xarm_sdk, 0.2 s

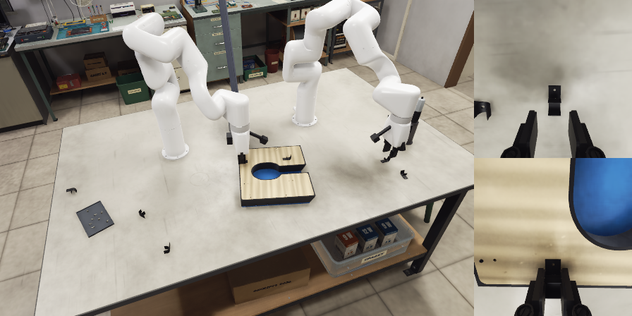R 289 -83 67, -1 0 -100, 96 -28 -1, 16. L 472 504 61, 0 0 -100, -100 6 0, 34. Camera 1276 -384 923, -74 21 -64, 32 95 -6
right.set_servo_cartesian([288.5, -82.7, 66.6, -179.4, 0.4, 73.7])
right.set_gripper_position(150)
left.set_servo_cartesian([471.6, 503.7, 61.1, -179.9, -0.1, -93.2])
left.set_gripper_position(324)

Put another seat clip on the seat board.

right.set_servo_cartesian([289.2, -83.7, 63.6, -179.5, 0.6, 73.5])
right.set_gripper_position(88)
left.set_servo_cartesian([471.0, 501.7, 49.2, -180.1, -0.1, -93.2])
